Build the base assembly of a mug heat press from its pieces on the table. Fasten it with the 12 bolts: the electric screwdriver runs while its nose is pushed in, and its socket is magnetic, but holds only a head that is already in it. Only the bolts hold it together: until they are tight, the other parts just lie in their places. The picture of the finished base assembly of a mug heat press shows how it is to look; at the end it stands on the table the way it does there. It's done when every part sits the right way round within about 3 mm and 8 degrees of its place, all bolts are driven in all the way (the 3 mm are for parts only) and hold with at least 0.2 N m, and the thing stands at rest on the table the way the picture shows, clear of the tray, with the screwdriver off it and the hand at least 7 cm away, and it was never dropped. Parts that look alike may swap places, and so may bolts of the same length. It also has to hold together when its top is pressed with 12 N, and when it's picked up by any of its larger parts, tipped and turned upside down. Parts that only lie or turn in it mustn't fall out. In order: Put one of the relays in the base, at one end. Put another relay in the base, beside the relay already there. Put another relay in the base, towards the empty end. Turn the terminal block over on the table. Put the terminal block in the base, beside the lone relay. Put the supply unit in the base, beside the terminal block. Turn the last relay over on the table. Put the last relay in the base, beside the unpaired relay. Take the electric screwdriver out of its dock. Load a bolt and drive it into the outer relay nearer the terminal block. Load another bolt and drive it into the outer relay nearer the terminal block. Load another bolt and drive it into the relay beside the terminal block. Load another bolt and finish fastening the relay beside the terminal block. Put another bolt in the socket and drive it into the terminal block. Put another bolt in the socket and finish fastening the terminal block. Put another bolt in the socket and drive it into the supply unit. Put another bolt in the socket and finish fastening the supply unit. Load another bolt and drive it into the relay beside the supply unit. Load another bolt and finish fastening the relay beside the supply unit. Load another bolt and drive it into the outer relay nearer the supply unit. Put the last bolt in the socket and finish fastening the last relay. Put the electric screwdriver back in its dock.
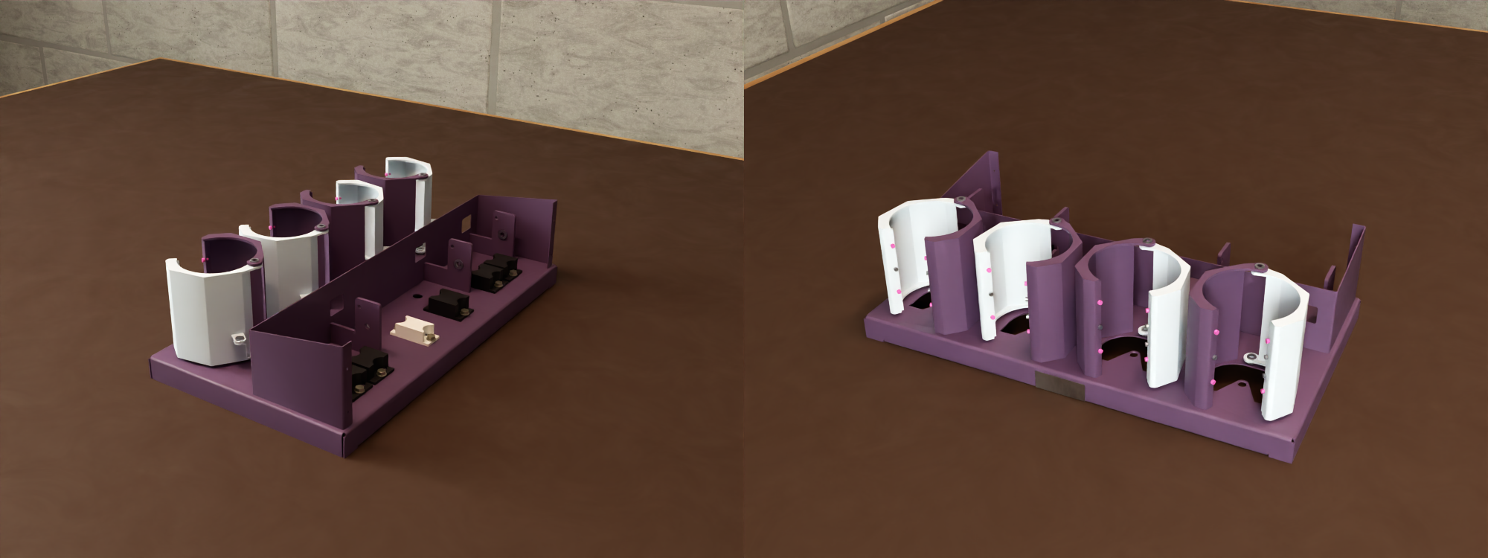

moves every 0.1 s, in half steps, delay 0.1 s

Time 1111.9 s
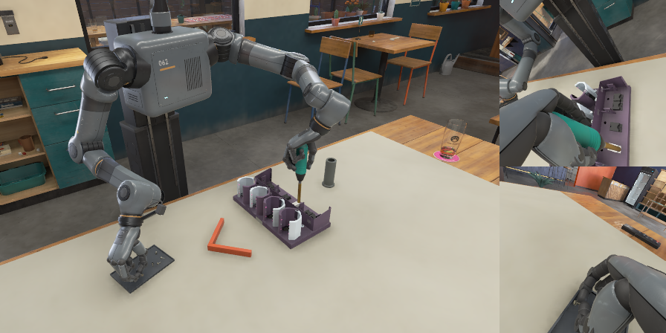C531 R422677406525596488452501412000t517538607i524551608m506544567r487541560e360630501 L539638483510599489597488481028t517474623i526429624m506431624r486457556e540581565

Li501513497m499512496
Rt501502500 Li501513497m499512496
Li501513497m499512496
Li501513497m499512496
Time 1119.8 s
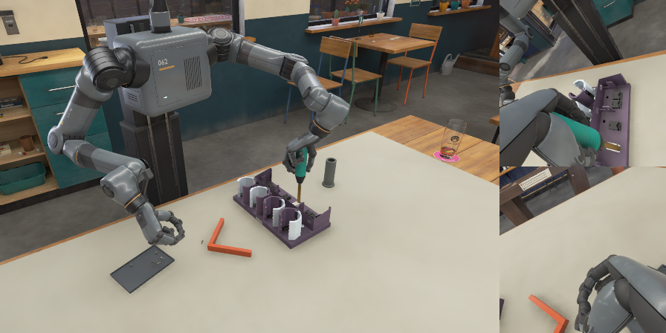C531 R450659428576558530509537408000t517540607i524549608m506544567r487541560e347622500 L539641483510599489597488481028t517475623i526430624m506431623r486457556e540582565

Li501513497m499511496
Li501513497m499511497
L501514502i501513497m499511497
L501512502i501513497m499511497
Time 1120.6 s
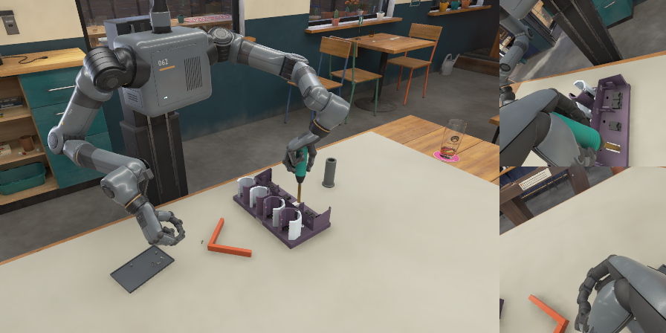C531 R451659428576558530509537408000t517540607i524549608m506544567r487541560e347622500 L539640483510599489597488481028t517475623i526430624m506431623r486457556e540582565

L500480500i501513497m499511496
L502470499t502473491i501513497m499511496
L500468500i501513497m499511496
L499478503i501513497m499511496
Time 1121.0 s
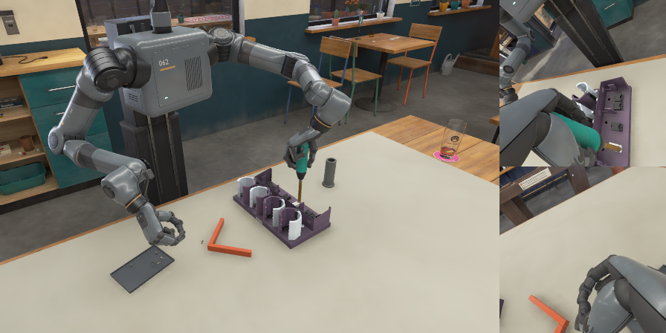C531 R451659427576558530508537408000t517540607i524549608m506544567r487541560e347622500 L539636483510599489597488481028t516475623i526430624m506431624r486457556e540581565

L499486503i501513497m499511496
Li501513497m499511496
Lt503473491i501513497m499511496
Li501513497m499511496
Li501513497m499511496
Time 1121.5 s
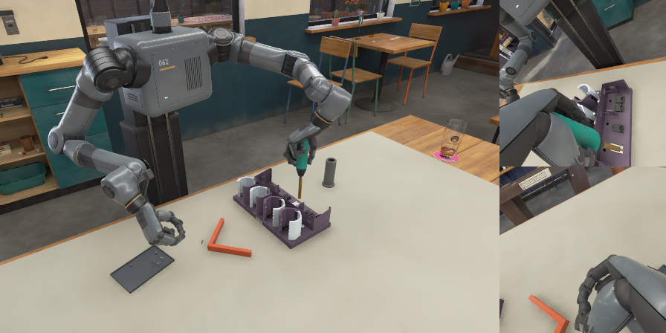C531 R451660428576558530508537408000t517540607i524549608m506544567r487541560e347622500 L539634483510599489597488481028t516475623i526430624m506431624r486457556e540580566

Li501513497m499511496
Li501513497m499511496
Li501513497m499511496
Li501513497m499511496
Li501513497m499511496
Li501513497m499511496
Li501513497m499511496
Li501513497m499511496
Li501513497m499511497
Li501513497m499511497
Li501513497m499511496
Li501513497m499511496
Li501513497m499511496
Li501513497m499511496
Li501513497m499511496
Li501513497m499511496
Li501513497m499511496
Lt504473491i501513497m499511496
Li501513497m499511496
Li501513497m499511496
Lt503473491i501513497m499511496
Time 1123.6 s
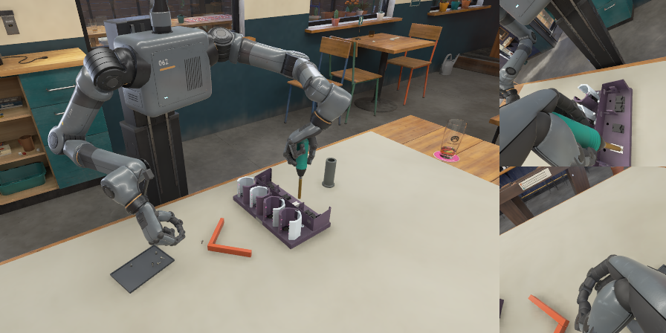C531 R451660428576558530508537408000t517540607i524549608m506544567r487541560e347622500 L539634483510599489597488481028t517475623i526430624m506431624r486457556e540580566

Li501513497m499511496
Li501513497m499511496
Li501513497m499511496
Li501513497m499511496
Li501513497m499511496
Li501513497m499511496
Li501513497m499511496
Li501513497m499511496
Li501513497m499511496
Li501513497m499511496
Li501513497m499511496
Li501513497m499511496
Li501513497m499511496
Lt502473491i501513497m499511496
Li501513497m499511496
Li501513497m499511496
Li501513497m499511496
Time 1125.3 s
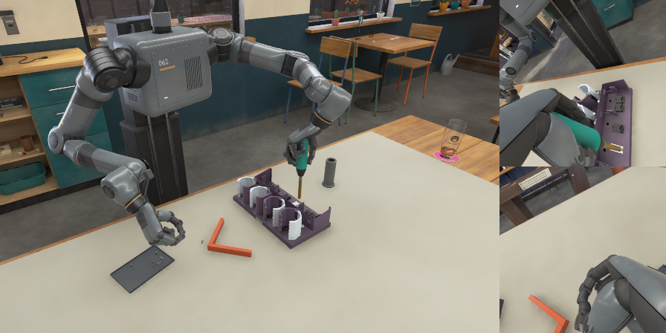C531 R451660428576558530508537408000t517540607i524549608m506544567r487541560e347622500 L539634483510599489597488481028t517475623i526430624m506431624r486457556e540580566

Li501513497m499511496
Li501513497m499511496
Li501513497m499511496
Li501513497m499511496
Lt503473491i501513497m499511496
Li501513497m499511496
Li501513497m499511496
Li501513497m499511496
Li501513497m499511496
Li501513497m499511496
Li501513497m499511496
Li501513497m499511496
Li501513497m499511496
Li501513497m499511496
Li501513497m499511496
Li501513497m499511496
Li501513497m499511496
Li501513497m499511497
Li501513497m499511497
Li501513497m499511496
Li501513497m499511496
Li501513497m499511496
Li501513497m499511496
Li501513497m499511496
Li501513497m499511496
Li501513497m499511496
Li501513497m499511496
Li501513497m499511496
Li501513497m499511496
Li501513497m499511496
Li501513497m499511496
Li501513497m499511496
Li501513497m499511496
Li501513497m499511496
Li501513497m499511496
Li501513497m499511496
Li501513497m499511496
Li501513497m499511496
Li501513497m499511496
Li501513497m499511496
Li501513497m499511496
Li501513497m499511496
Li501513497m499511496
Li501513497m499511496
Li501513497m499511496
Li501513497m499511496
Li501513497m499511496
Li501513497m499511496
Li501513497m499511496
Li501513497m499511496
Li501513497m499511496
Li501513497m499511496
Li501513497m499511496
Li501513497m499511496
Li501513497m499511496
Li501513497m499511496
Li501513497m499511496
Li501513497m499511496
Li501513497m499511496
Li501513497m499511496
Li501513497m499511496
Li501513497m499511496
Li501513497m499511496
Li501513497m499511496
Li501513497m499511496
Li501513497m499511496
Li501513497m499511496
Li501513497m499511496
Li501513497m499511496
Li501513497m499511496
Li501513497m499511496
Li501513497m499511496
Li501513497m499511496
Li501513497m499511496
Li501513497m499511496
Li501513497m499511496
Li501513497m499511496
Li501513497m499511496
Li501513497m499511496
Li501513497m499511496
Li501513497m499511496
Li501513497m499511496
Li501513497m499511496
Li501513497m499511496
Li501513497m499511496
Li501513497m499511496
Li501513497m499511496
Li501513497m499511496
Li501513497m499511496
Li501513497m499511496
Li501513497m499511496
Li501513497m499511496
Li501513497m499511496
Li501513497m499511496
Li501513497m499511496
Li501513497m499511496
Li501513497m499511496
Li501513497m499511496
Li501513497m499511496
Li501513497m499511496
Li501513497m499511496
Li501513497m499511496
Li501513497m499511496
Li501513497m499511496
Li501513497m499511496
Li501513497m499511496
Li501513497m499511496
Li501513497m499511496
Li501513497m499511496
Li501513497m499511496
Li501513497m499511496
Li501513497m499511496
Li501513497m499511496
Li501513497m499511496
Li501513497m499511496
Li501513497m499511496
Li501513497m499511496
Li501513497m499511496
Li501513497m499511496
Li501513497m499511496
Lt504473491i501513497m499511496
Li501513497m499511496
Li501513497m499511496
Lt503473491i501513497m499511496
Li501513497m499511496
Li501513497m499511496
Li501513497m499511496
Lt502473491i501513497m499511496
Li501513497m499511496
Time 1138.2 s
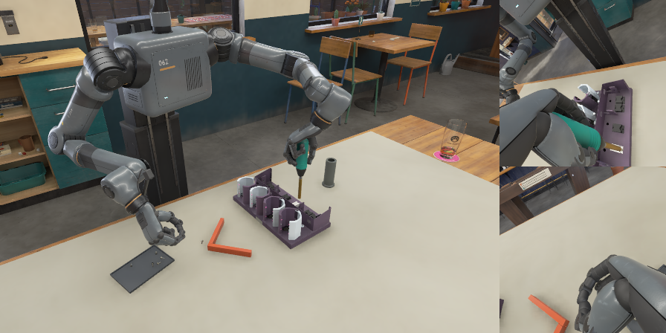C531 R451660428576558530508537408000t517540607i524549608m506544567r487541560e347622500 L539634483510599489597488481028t518475623i526430624m506431624r486457556e540580566

Li501513497m499511496
Li501513497m499511496
Li501513497m499511496
Li501513497m499511496
Li501513497m499511496
Li501513497m499511496
Li501513497m499511496
Li501513497m499511496
Li501513497m499511496
Li501513497m499511496
Li501513497m499511496
Li501513497m499511496
Li501513497m499511496
Li501513497m499511496
Li501513497m499511496
Li501513497m499511496
Li501513497m499511496
Li501513497m499511496
Li501513497m499511496
Li501513497m499511496
Li501513497m499511496
Li501513497m499511496
Li501513497m499511496
Li501513497m499511496
Li501513497m499511496
Li501513497m499511496
Li501513497m499511496
Li501513497m499511496
Li501513497m499511496
Li501513497m499511496
Li501513497m499511496
Li501513497m499511496
Li501513497m499511496
Li501513497m499511496
Li501513497m499511496
Li501513497m499511496
Li501513497m499511496
Li501513497m499511496
Li501513497m499511496
Lt502473491i501513497m499511496
Li501513497m499511496
Li501513497m499511496
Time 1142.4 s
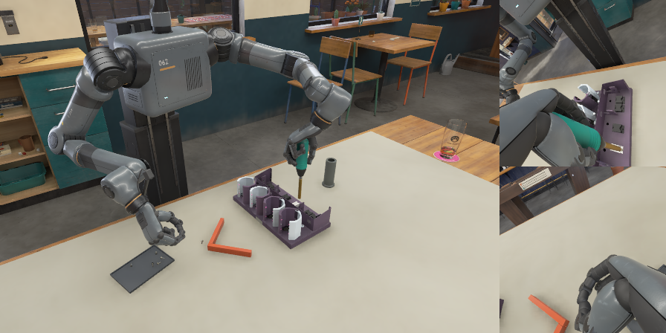C531 R451660428576558530508537408000t517540607i524549608m506544567r487541560e347622500 L539634483510599489597488481028t517475623i526430624m506431624r486457556e540580566

Li501513497m499511496
Li501513497m499511496
R501494502498500505500t500500499i500500499m500500501r500500501 Li501513497m499511496
R501482502495498510500t500495501i501507501m500500503r500499503 Li501513497m499511496
R505474509489496518500t500490501i501513501m500500506r500499505 Li501513497m499511496
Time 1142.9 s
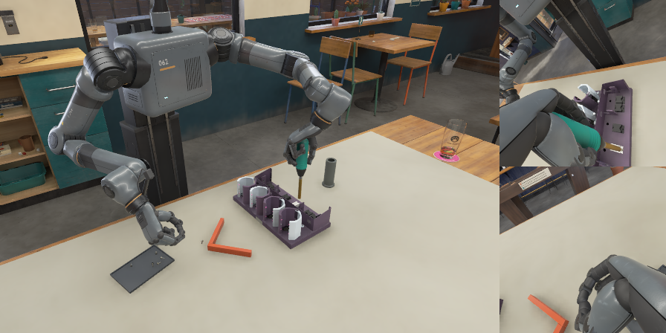C531 R451659428575559530508537407000t517540607i524549608m506544568r487541560e347622500 L539634483510599489597488481028t517475623i526430624m506431624r486457556e540580566

R511470519485494531500t500488502i501515501m500500506r500499506 Li501513497m499511496
R516480535478492541500 Li501513497m499511496
R521498548473490550500t500496500 Li501513497m499511496
R525524553470490553500m500500501 Li501513497m499511496
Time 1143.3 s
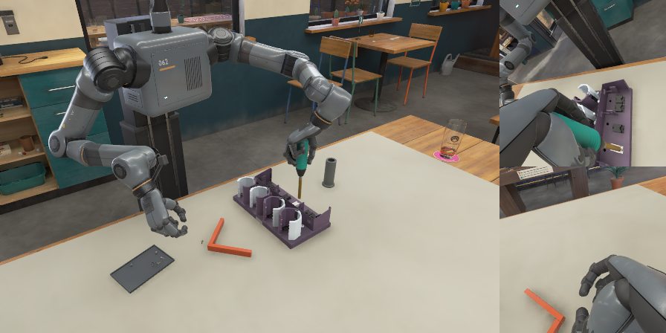C531 R452655432559577525505528404008t517529608i525564609m506544574r487540566e349623497 L539634483510599489597488481028t517475623i526430624m506431624r486457556e540580566

R524552551468490554500 Li501513497m499511496
R520570540468490549500 Li501513497m499511496
R514568527470492542500 Li501513497m499511496
R508556516478494533500e532514476 Li501513497m499511497
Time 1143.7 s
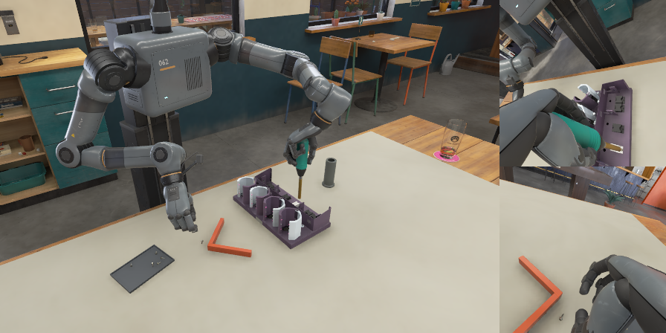C531 R456665441523597507505506400010t517528608i526565609m506544575r487540567e358628491 L539634483510599489597488481028t517475623i526430624m506431624r486457556e540580566

R505540509484496522500 Li501513497m499511497
R501524504492496513500 Li501513497m499511496
R501508502498498505500 Li501513497m499511496
Li501513497m499511496
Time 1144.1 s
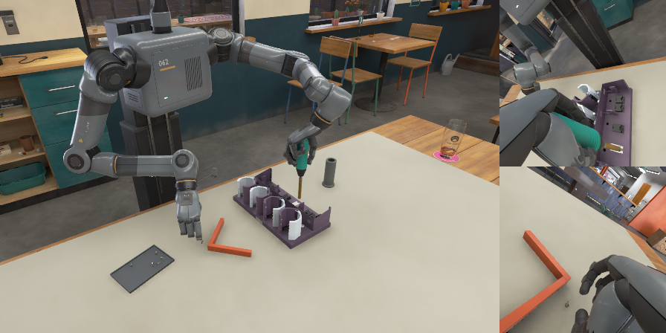C531 R457674443504600495508494401010t517528608i526565609m506544575r487540567e363630487 L539634483510599489597488481028t517475623i526430624m506431624r486457556e540580566

Li501513497m499511496
Li501513497m499511496
Li501513497m499511496
Li501513497m499511496
R498500501 Li501513497m499511496
Li501513497m499511496
Li501513497m499511496
Li501513497m499511496
Li501513497m499511496
Li501513497m499511496
Li501513497m499511496
Li501513497m499511496
Li501513497m499511496
R500500500 Li501513497m499511496
Li501513497m499511496
Li501513497m499511496
Li501513497m499511496
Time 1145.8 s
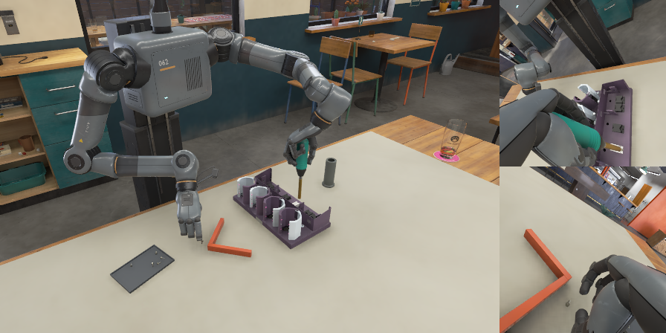C531 R457675443504600495509494401010t517528608i526565609m506544575r487540567e363631487 L539634483510599489597488481028t517475623i526430624m506431624r486457556e540580566

Li501513497m499511496
Li501513497m499511496
Li501513497m499511496
Li501513497m499511496
Li501513497m499511496
Li501513497m499511496
Li501513497m499511496
Li501513497m499511496
Li501513497m499511496
Li501513497m499511496
R501502502 Li501513497m499511496
R503506503 Li501513497m499511496
R506514504 Li501513497m499511496
R508520506 Li501513497m499511496
R508520504 Li501513497m499511496
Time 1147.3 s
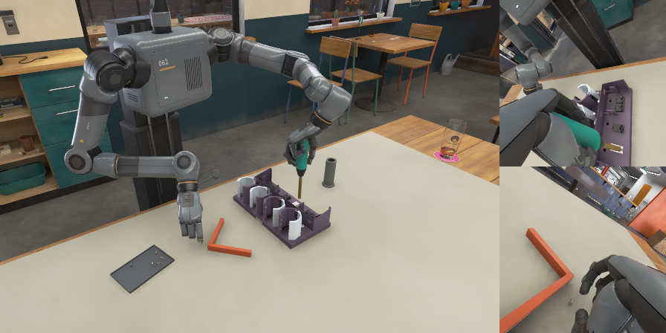C531 R457676444504600495509494401010t517528608i526565609m506544575r487540567e364631487 L539634483510599489597488481028t517475623i526430624m506431624r486457556e540580566

R504516501 Li501513497m499511496
R501512502 Li501513497m499511496
R499508504 Li501513497m499511496
R496506508 Li501513497m499511496
